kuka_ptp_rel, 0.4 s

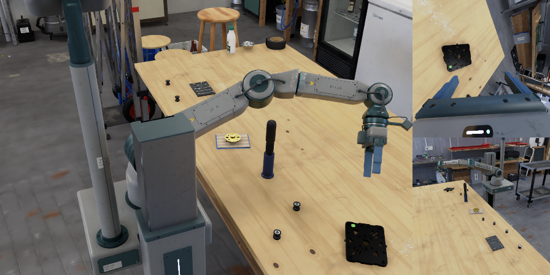R joints 85 66 -55 47 6 87 4, -222 -587 242, -56 37 -74, -63 39 67, 107. Torso joints 490. Base. Camera -995 210 1006, 79 -30 -54, -36 -93 -1

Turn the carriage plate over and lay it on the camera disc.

PTP_REL {A1 -4.16, A2 10.23, A3 -6.04, A4 -2.90, A5 -4.09, A6 2.35, A7 5.07}
SET_torso({t1 -1.1})
